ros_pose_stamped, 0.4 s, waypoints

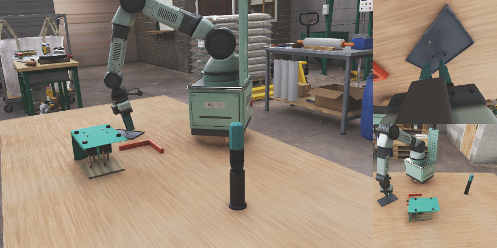R 407 10 35, -16 -14 -98, 69 -72 0, 22. Camera -294 1335 479, 30 -91 -29, -95 -30 -5
pose: {position: {x: 0.4070, y: 0.0099, z: 0.0350}, orientation: {x: 0.923, y: 0.369, z: -0.100, w: 0.037}}
gripper: {position: 0.0221}

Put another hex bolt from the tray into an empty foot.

pose: {position: {x: 0.4068, y: 0.0104, z: 0.0277}, orientation: {x: 0.923, y: 0.369, z: -0.101, w: 0.037}}
